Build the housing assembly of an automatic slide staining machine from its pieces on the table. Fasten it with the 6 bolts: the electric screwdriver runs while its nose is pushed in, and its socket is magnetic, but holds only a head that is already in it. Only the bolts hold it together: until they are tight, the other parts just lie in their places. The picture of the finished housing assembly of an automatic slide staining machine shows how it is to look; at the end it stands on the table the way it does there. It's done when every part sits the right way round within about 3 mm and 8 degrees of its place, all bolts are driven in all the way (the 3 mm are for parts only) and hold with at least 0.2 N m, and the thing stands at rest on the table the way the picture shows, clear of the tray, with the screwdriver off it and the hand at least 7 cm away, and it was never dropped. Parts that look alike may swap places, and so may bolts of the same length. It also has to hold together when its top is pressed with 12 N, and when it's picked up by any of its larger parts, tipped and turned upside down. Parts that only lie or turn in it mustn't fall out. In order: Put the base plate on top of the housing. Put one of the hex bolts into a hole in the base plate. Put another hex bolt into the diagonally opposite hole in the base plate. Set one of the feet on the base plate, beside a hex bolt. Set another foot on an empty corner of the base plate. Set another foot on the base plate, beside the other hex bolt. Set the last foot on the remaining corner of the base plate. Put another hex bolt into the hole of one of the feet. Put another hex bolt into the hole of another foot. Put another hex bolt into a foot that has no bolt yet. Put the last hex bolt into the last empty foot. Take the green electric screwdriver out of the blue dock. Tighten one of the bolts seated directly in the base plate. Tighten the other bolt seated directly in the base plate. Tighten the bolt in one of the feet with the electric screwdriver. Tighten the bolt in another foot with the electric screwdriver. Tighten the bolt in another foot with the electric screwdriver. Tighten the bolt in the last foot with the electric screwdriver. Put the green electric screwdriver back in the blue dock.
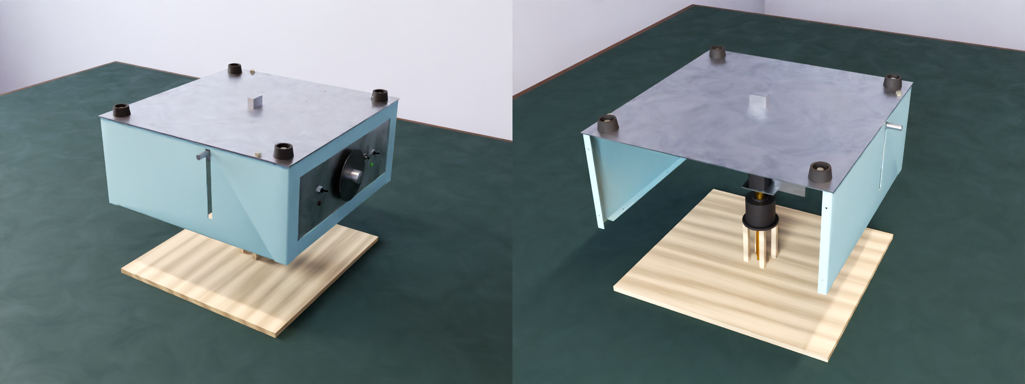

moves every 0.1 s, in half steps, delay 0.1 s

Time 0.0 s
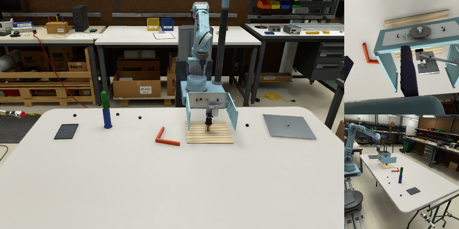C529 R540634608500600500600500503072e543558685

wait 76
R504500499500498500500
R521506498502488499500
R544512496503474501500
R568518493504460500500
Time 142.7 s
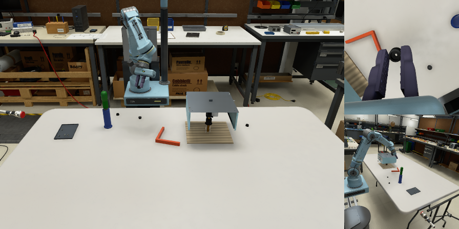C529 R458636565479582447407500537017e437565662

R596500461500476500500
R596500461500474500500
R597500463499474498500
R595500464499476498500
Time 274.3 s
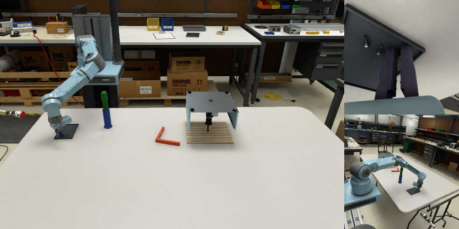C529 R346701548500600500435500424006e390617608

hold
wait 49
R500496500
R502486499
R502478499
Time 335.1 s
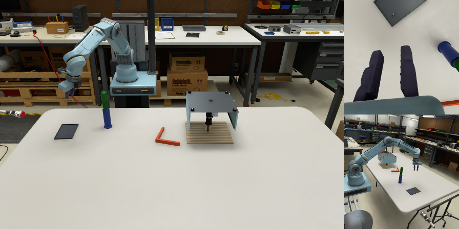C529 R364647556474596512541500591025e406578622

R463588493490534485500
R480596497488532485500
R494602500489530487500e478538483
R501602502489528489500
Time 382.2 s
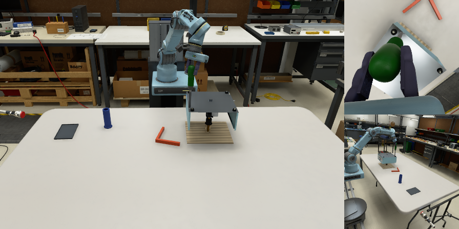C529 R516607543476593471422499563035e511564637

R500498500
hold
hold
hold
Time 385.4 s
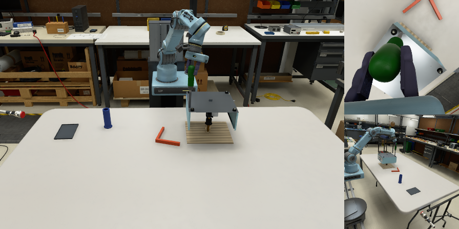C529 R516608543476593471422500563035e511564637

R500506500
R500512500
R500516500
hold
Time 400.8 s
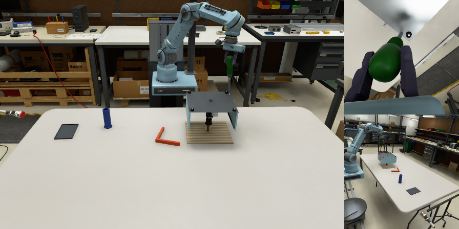C529 R567607579489598482423503563035e525556654

hold
hold
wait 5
R500500500
R500502500
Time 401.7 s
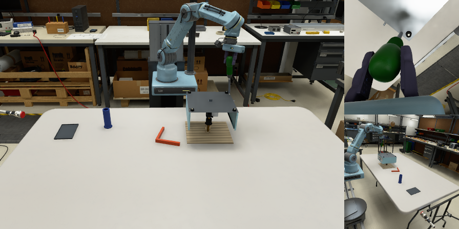C529 R568608579489598482422503563035e525556654

R500504500
R502502499
R500500500
R499502498
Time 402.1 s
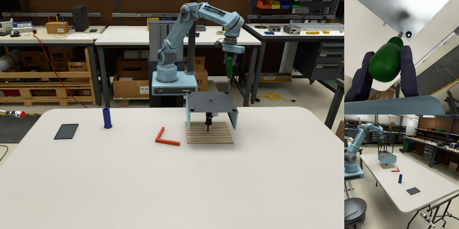C529 R568608579489598482422503563035e525556654

hold
R502502499
R503502503
hold
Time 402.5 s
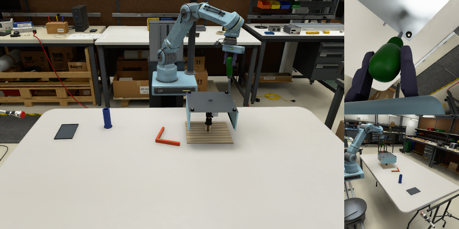C529 R568608579489598482422503563035e525556654

R501504502
R498504501
hold
R499504498
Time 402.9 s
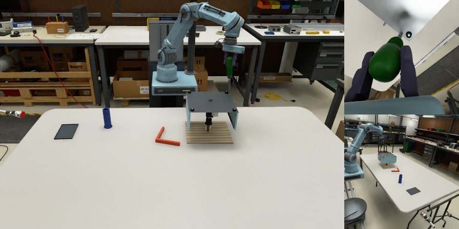C529 R568608579489598481422504563035e525556654

hold
R504504500
R514500510494500507500
R524494519487500516500
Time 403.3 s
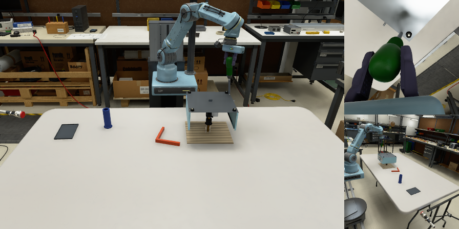C529 R568608579488597481423503563035e526556655

R529494525483500517500
R528496523485500516500
R519500516491500510500
hold
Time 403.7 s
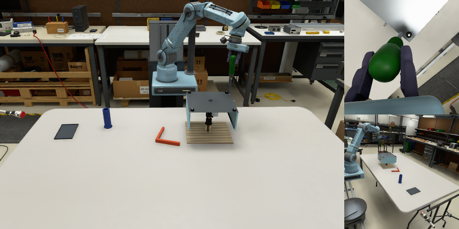C529 R574607584476592470422500563035e532555660

hold
hold
hold
hold
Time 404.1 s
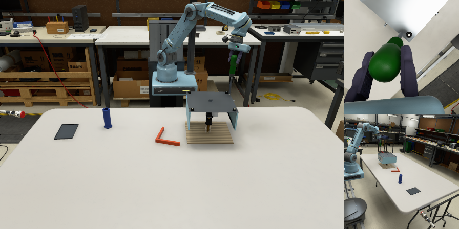C529 R574607585476592470422500563035e532555660

hold
hold
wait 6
R503506501
R503508501
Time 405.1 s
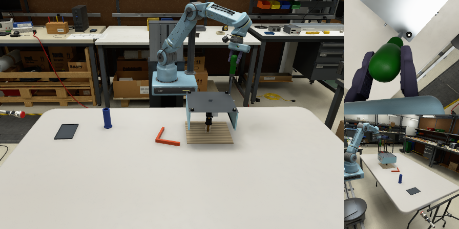C529 R574607585476592469422500563035e532555660

R503508501
R503510501
R503508501
hold
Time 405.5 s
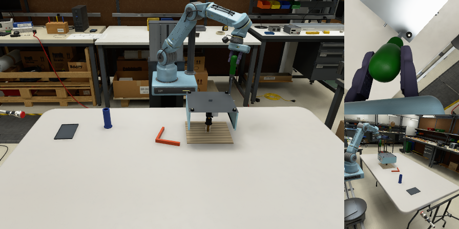C529 R574608585475592469422500563035e532555660

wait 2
R503508501
hold
R501506502
R500506500
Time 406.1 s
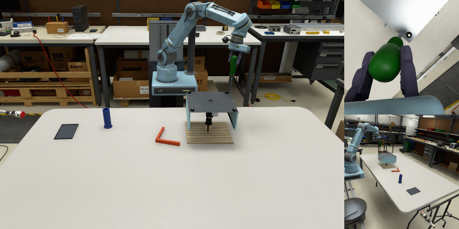C529 R574608585475592469422500563035e532555660

R500508500
R502508499
hold
hold
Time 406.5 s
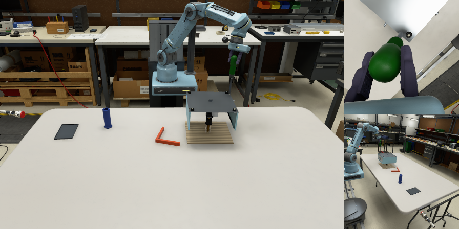C529 R574608585476592469422501563035e532555660

hold
hold
hold
hold
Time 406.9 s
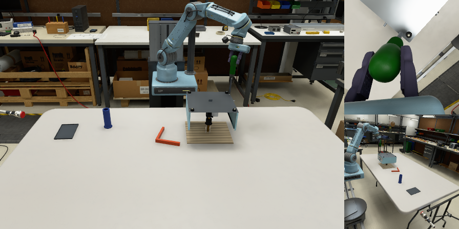C529 R574608585476592469422500563035e532555660

hold
hold
R502500499
R501494497
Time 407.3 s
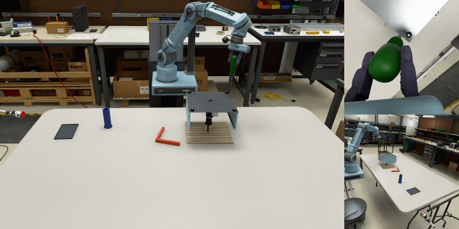C529 R574608585475592469422500563035e532555660

R503496497
R503498497
R503498497
R501498497
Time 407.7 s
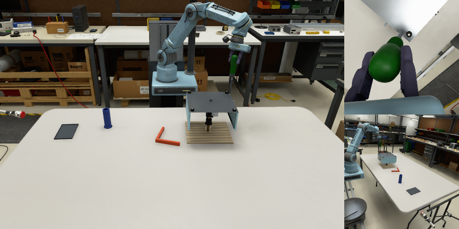C529 R575607584476592470422500563035e532556659

hold
R501498497
hold
hold
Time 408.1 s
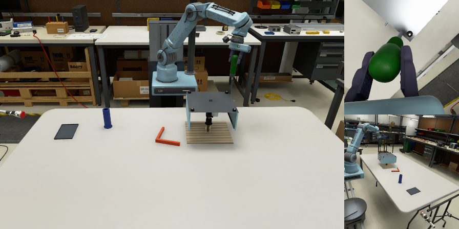C529 R575607584476593471422500563035e532556659

R499498503
R497498503
R498498505
R497500503
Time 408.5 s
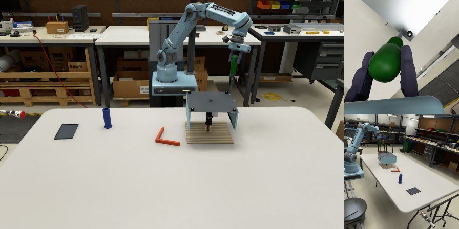C529 R575607584476592470422500563035e532556660

R499500503
hold
hold
hold
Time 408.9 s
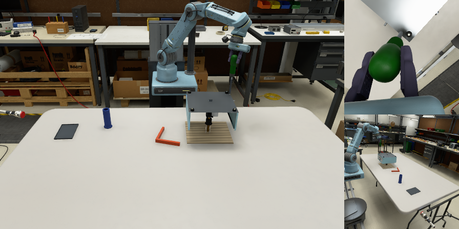C529 R574607585476592470422500563035e532555660

hold
hold
hold
hold
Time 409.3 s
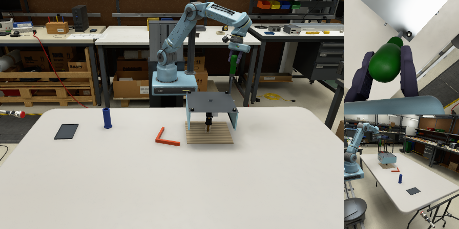C529 R574607585476592470422500563035e532555660

hold
hold
hold
hold
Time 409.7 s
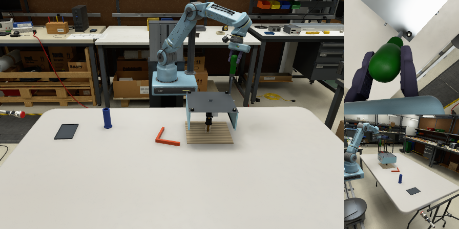C529 R574607585476592470422501563035e532555660

R500506500
R503510501
hold
R503510501
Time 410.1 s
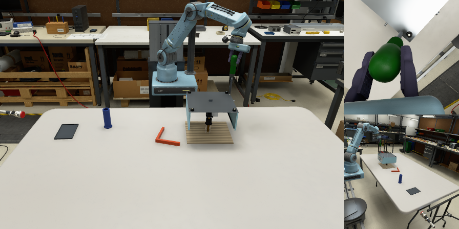C529 R574608585476592469422501563035e532555660

hold
hold
hold
R503508501
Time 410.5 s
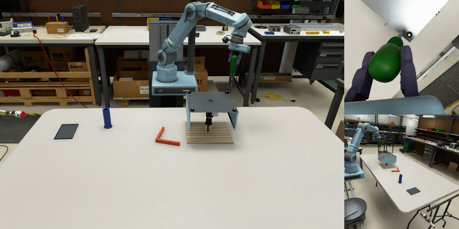C529 R575608585476592469422501563035e532555660

hold
R501508502
hold
R500508500
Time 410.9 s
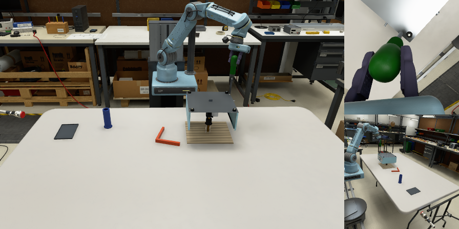C529 R574608585476592469422501563035e532555660

hold
hold
hold
R502510499
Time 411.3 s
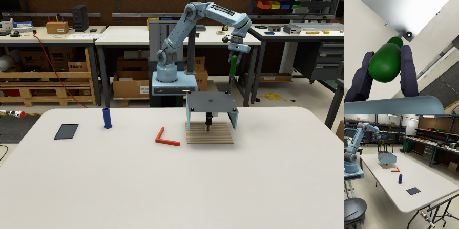C529 R574608585476592469422501563035e532555660

hold
hold
hold
hold
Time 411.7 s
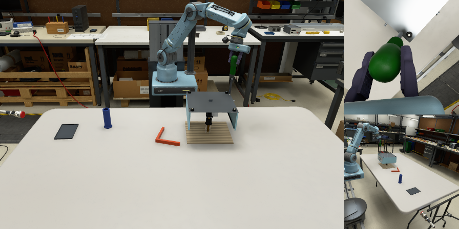C529 R575608585476592469422501563035e532555660

Re491502488
R501506502
R499498503
R500492504
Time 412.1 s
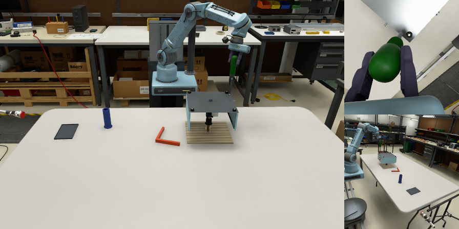C529 R574608585476592469422501563035e530555659

R498498505
R498500505
R496500506
hold
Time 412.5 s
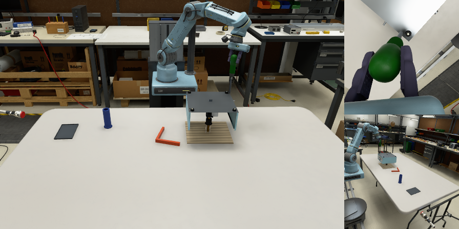C529 R574607586476592470422501563035e530554660

R499498503
R497496503
hold
R500498500
